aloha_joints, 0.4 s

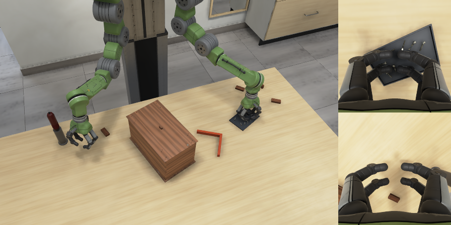R joints 35 -14 57 68 138 119 -126, 460 -468 869, 20 -15 -97, -64 -77 -1, 25, tips 18 -20 131, 18 20 130, -18 20 131, -18 -20 130. L joints 28 -11 68 28 32 -92 86, 506 398 763, 18 0 -98, -5 -100 -1, 9, tips 18 13 131, 18 -12 130, -18 -13 130, -18 13 130. Torso joints 708. Base. Camera 1302 -356 1988, -61 22 -76, 34 94 0
[0.487, -0.186, 1.188, 0.497, 0.566, -1.605, 1.496, 0.07, 0.018, 0.013, 0.131, 0.018, -0.012, 0.130, -0.018, -0.013, 0.130, -0.018, 0.013, 0.130, 0.613, -0.236, 0.995, 1.191, 2.417, 2.082, -2.202, 0.20, 0.018, -0.020, 0.131, 0.018, 0.020, 0.130, -0.018, 0.020, 0.131, -0.018, -0.020, 0.130, 0.708, 0.000, 0.000, 0.000]

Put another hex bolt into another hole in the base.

[0.489, -0.184, 1.181, 0.493, 0.570, -1.601, 1.490, 0.00, 0.018, 0.007, 0.128, 0.018, -0.004, 0.126, -0.018, -0.005, 0.126, -0.018, 0.005, 0.126, 0.612, -0.235, 0.995, 1.190, 2.417, 2.083, -2.202, 0.19, 0.018, -0.020, 0.131, 0.018, 0.020, 0.131, -0.018, 0.020, 0.131, -0.018, -0.020, 0.131, 0.708, 0.000, 0.000, 0.000]
